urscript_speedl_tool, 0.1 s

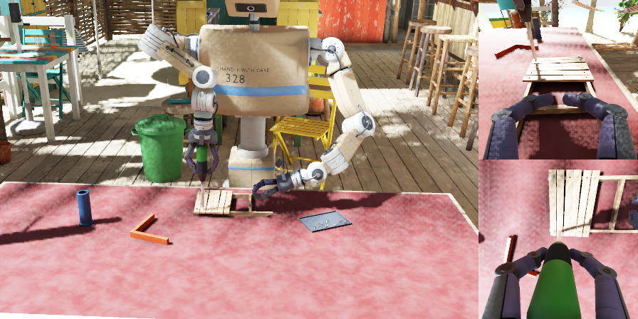R -118 659 1547, -4 100 0, 100 4 -5, 28, tips 0 -22 146, 0 22 146. L 48 773 1613, -94 34 1, 1 0 100, 12, tips 0 14 129, 0 -14 130. Base. Camera 828, 0 37 93, 100 0 0

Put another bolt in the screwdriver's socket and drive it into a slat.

speedl(in_tool([-0.004, -0.003, 0.013, 0.00, 0.00, 0.00]), a=5) # right
rq_move(229) # right
set_thumb([0.000, 0.000, 0.000]) # right
set_index([0.000, 0.000, 0.000]) # right
speedl(in_tool([0.000, 0.000, 0.000, 0.00, 0.00, 0.00]), a=5) # left
rq_move(232) # left
set_thumb([0.000, 0.000, 0.000]) # left
set_index([0.000, 0.000, 0.000]) # left
set_base([0.000, 0.000, 0.00])
